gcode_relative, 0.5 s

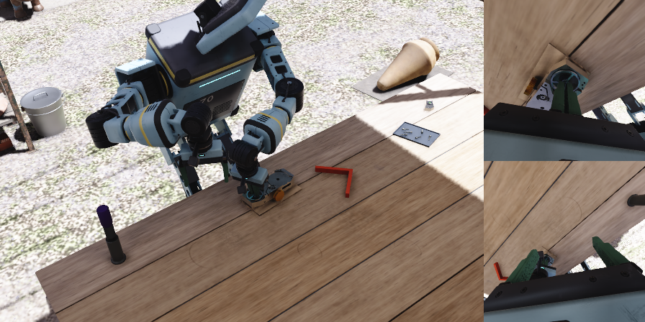R 556 -302 267, 0 0 -100, -51 -86 0, 104. L 481 -93 54, -14 23 -96, -89 -46 2, 3. Base. Camera 1668 -842 1288, -67 40 -62, 57 82 -8

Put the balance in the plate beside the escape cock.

T2 G91 G1 X-1.1 Y0.2 Z-3.6 A0.0 B0.0 C0.0 S0.0
